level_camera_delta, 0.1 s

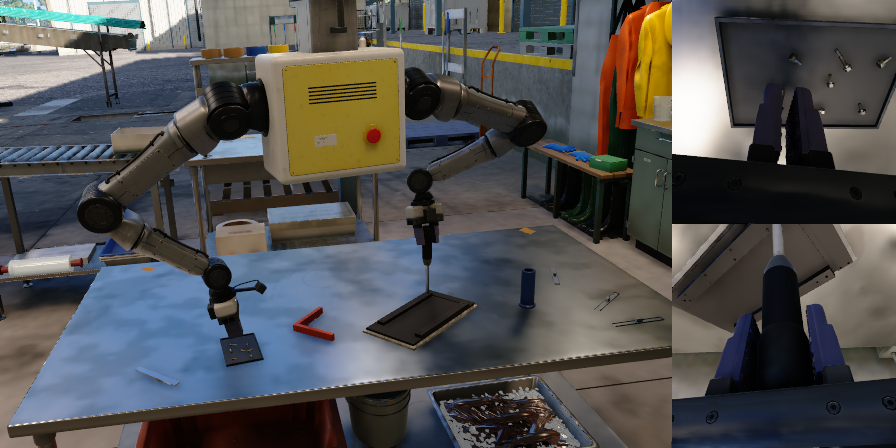R 237 622 1740, 9 97 -24, 94 0 33, 35. L -309 774 1512, 19 98 2, 15 0 -99, 8. Base. Camera 819, -2 31 95, 100 5 0

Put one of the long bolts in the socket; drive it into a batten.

R500502500500501500465 L500500500500500500501 B500500500
